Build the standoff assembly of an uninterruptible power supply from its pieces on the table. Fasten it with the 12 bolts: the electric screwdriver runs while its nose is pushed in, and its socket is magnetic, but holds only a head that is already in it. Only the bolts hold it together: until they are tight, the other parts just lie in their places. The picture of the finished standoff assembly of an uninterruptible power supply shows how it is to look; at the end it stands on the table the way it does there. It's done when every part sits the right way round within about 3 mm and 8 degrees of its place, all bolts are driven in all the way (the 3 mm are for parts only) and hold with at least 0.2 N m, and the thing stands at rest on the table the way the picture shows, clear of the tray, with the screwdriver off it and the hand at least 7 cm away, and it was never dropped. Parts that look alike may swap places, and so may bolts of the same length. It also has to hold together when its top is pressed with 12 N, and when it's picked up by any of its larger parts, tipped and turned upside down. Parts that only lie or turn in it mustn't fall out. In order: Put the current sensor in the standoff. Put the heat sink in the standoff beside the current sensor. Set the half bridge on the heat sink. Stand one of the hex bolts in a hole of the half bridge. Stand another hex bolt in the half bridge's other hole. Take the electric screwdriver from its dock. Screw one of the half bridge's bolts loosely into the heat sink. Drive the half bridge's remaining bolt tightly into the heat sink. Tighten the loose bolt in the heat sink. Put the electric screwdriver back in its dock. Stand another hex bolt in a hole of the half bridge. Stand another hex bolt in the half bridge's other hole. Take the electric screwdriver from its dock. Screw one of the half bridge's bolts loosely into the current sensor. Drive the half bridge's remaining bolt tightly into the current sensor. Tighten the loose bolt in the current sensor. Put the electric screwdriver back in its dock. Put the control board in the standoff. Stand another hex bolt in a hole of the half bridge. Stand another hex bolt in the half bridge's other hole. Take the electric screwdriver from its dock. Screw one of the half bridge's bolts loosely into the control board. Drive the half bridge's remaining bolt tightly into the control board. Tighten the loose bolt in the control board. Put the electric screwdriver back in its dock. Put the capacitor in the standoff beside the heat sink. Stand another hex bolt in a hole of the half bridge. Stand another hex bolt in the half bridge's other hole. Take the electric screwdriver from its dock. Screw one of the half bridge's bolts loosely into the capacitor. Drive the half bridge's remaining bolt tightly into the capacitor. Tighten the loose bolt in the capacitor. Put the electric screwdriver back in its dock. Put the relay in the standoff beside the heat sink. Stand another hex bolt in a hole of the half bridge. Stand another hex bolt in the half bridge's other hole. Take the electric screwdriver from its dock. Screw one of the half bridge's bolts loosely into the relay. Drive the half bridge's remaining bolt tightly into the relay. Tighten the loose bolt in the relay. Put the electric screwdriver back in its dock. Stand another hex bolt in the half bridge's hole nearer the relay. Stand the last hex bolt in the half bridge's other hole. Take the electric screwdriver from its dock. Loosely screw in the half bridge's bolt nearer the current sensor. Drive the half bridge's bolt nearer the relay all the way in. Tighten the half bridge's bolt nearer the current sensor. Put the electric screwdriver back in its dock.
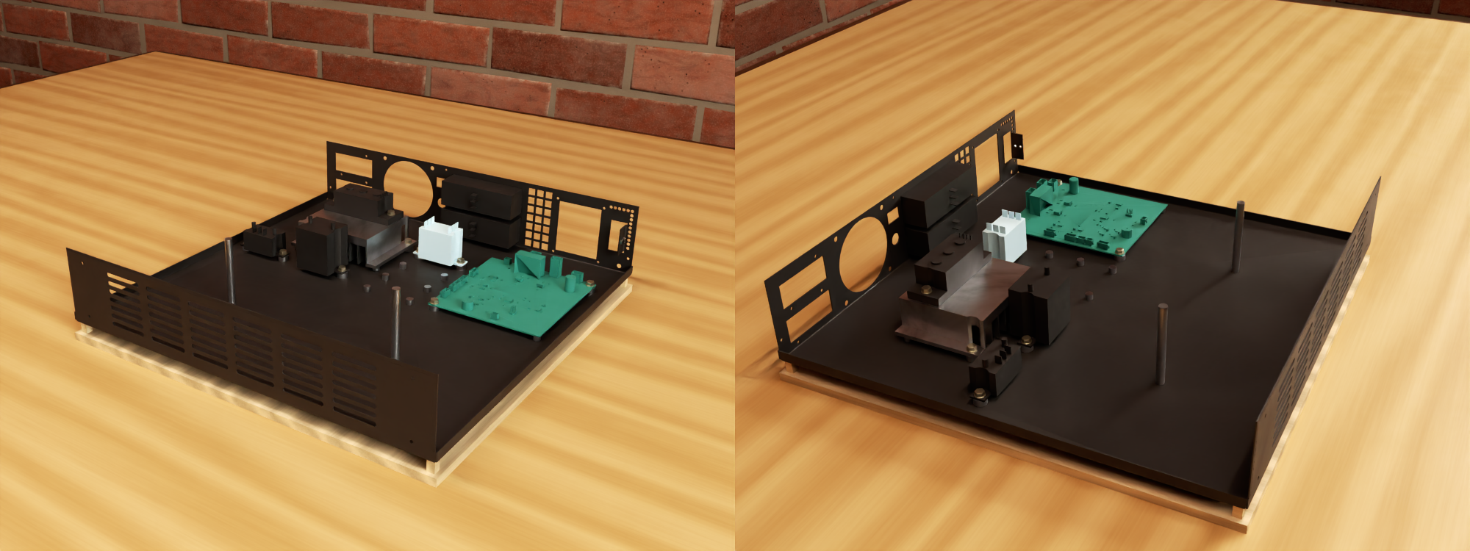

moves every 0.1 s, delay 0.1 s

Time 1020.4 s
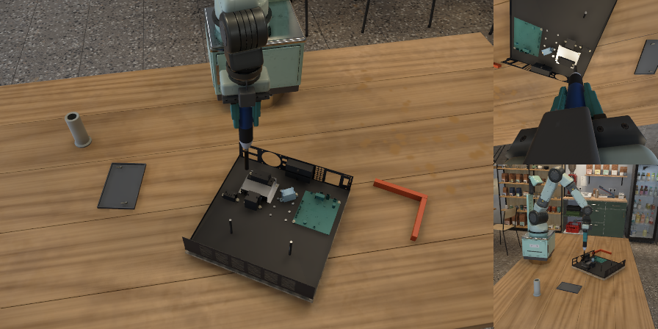C550 R497664422499600502401500487032e484545475

R500498500500534500500
R500499500500522500500
R500499500500509500500
hold
